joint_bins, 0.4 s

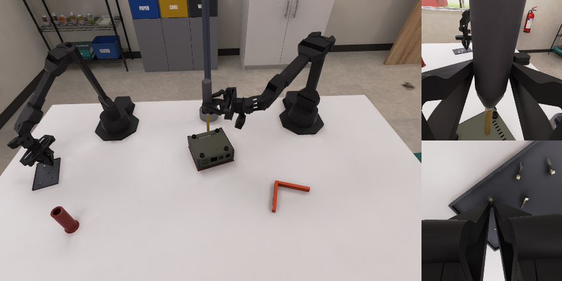R joints -42 9 120 0 51 60, 312 -692 21, 0 1 -100, 98 -21 -1, 2. L joints 49 6 105 97 54 68, 261 -6 285, -22 -97 -12, -98 22 0, 35. Camera 974 6 810, -70 0 -71, 2 100 -2

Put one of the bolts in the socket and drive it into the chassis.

143 102 137 150 145 125 0 128 128 128 128 128 128 95
